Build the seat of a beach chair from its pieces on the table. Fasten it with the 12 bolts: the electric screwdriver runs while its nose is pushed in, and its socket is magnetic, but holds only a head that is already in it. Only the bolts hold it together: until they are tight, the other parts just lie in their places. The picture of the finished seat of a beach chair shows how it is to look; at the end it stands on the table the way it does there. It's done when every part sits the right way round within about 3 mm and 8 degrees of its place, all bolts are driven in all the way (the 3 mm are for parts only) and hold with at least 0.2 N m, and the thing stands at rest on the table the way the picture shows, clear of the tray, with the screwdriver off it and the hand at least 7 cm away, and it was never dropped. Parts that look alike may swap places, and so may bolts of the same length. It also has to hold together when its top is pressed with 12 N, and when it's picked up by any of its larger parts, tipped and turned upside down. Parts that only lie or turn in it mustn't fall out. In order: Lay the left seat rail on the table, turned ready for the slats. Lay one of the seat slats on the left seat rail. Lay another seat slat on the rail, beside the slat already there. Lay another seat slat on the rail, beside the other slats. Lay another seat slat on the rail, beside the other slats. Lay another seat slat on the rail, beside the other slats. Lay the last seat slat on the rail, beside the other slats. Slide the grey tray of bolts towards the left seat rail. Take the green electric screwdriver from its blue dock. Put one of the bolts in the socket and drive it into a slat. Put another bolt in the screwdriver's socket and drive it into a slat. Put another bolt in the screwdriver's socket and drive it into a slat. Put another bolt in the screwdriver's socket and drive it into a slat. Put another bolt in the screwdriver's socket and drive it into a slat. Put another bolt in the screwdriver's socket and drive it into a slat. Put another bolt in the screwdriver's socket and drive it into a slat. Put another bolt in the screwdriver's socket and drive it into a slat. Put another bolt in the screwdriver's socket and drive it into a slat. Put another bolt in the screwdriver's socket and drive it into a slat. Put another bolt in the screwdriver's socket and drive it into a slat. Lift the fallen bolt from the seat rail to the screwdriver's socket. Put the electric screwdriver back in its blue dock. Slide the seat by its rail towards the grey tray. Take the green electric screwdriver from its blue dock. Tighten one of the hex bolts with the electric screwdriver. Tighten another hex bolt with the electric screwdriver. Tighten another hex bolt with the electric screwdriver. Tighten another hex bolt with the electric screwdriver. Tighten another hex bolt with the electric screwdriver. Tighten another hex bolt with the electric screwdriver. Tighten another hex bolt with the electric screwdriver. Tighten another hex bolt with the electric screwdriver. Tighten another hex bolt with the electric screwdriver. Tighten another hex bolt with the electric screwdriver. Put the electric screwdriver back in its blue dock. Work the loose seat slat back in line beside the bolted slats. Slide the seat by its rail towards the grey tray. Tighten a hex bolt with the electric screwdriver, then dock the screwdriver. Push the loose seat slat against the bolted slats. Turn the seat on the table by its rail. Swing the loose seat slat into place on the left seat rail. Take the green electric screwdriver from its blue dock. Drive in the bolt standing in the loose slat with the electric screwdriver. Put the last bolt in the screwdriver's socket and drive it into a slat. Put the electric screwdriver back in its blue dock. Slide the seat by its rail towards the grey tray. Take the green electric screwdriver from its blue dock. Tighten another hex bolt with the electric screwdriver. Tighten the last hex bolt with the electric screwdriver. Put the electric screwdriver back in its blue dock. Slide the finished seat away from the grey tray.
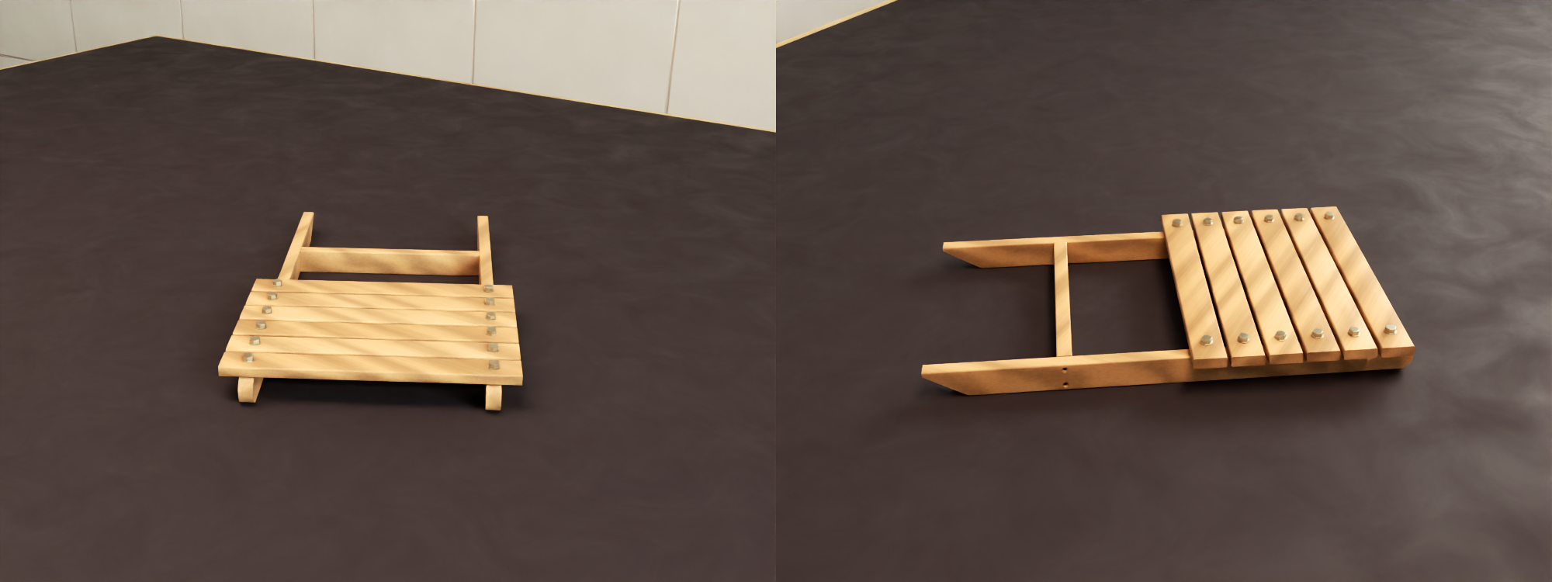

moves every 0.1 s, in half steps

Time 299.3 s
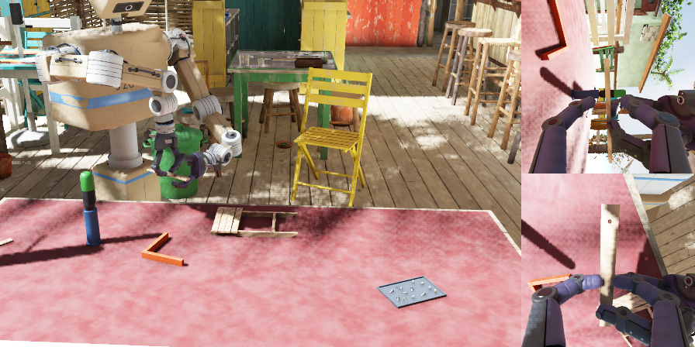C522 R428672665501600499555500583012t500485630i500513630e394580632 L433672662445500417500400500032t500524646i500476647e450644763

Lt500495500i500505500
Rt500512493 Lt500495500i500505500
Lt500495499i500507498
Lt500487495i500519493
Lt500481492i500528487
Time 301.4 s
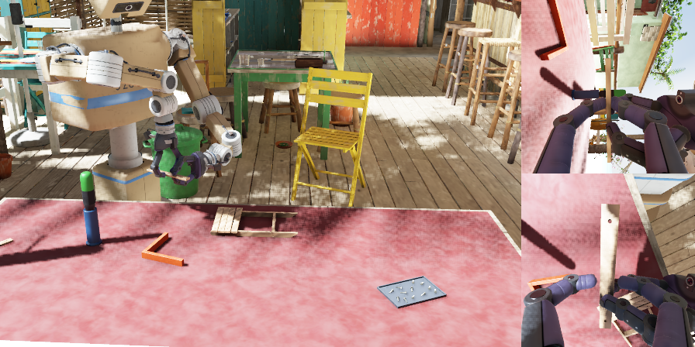C522 R428673665501600499555500583028t500477630i500521630e394580632 L433672662445500417500400500000t500509644i500492643e450644763

hold
hold
R499494503
R499472503e498474504
R496448498e491446505 Le498496492
R483430482
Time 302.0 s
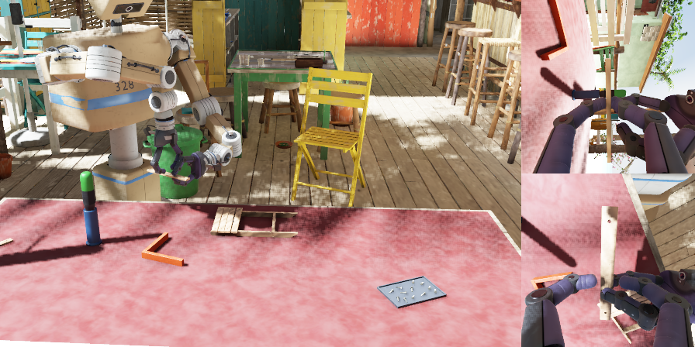C522 R428668665501600499555500583027t500478630i500521630e393575632 L433672662445501417500400499000t500509644i500492643e450645763

R471426461
R456450440
R450472425e431480452
R450484430
R457486442e444484470
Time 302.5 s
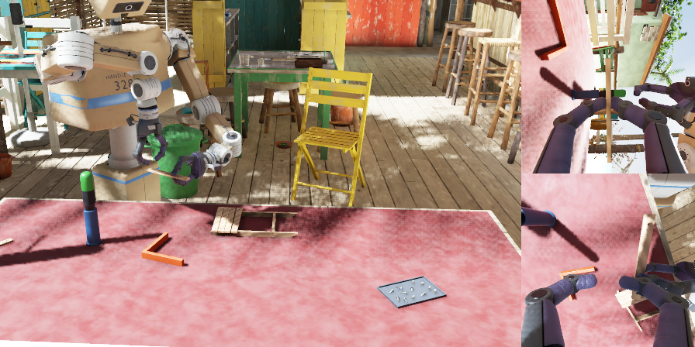C522 R417656650501600500555500583027t500478630i500521630e377566621 L433672662445500417500400499000t500509644i500492643e450644762

R469488458e460480486
R479490471
R488494486
hold
hold
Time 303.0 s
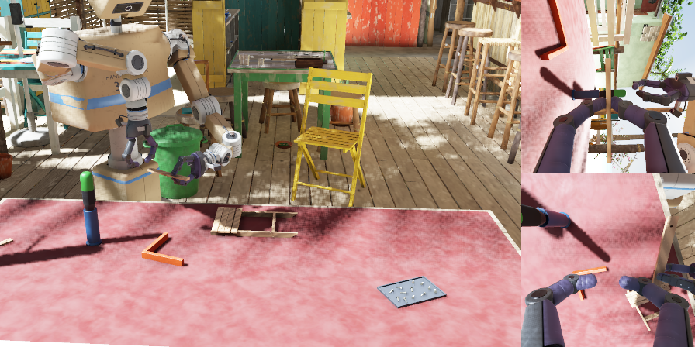C522 R412655642501600500555500583027t500478630i500521630e369564619 L433672662445501417500400499000t500509644i500492643e450645763

hold
hold
B500501499
B503504493
B507511483
